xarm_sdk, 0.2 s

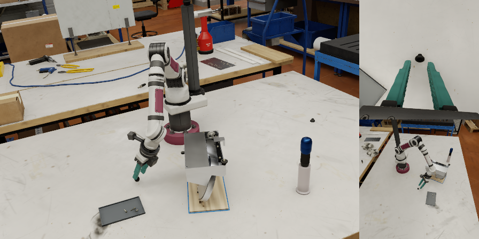R 258 -273 45, -43 -25 -87, -50 87 0, 32. Camera 1382 -471 818, -85 29 -45, 37 92 -10
arm.set_servo_cartesian([258.4, -273.0, 45.3, 179.7, -30.0, -149.8])
arm.set_gripper_position(341)

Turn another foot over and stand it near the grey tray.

arm.set_servo_cartesian([256.3, -273.1, 42.3, 180.2, -30.2, -149.6])
